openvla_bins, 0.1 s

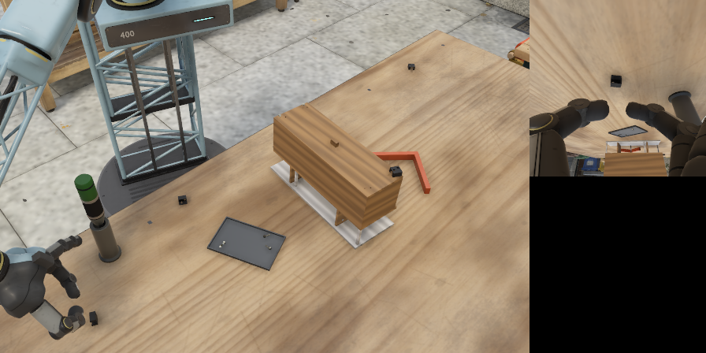R -344 233 913, 44 48 76, -38 -66 65, 21, tips 0 -23 158, 30 125 157, 0 21 160, -30 124 157. Base. Camera 1638, 0 -71 -71

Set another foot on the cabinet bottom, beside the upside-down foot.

128 133 132 131 130 131 35 128 128 128 128 128 128 128 128 128 128 128 128 128 128 128
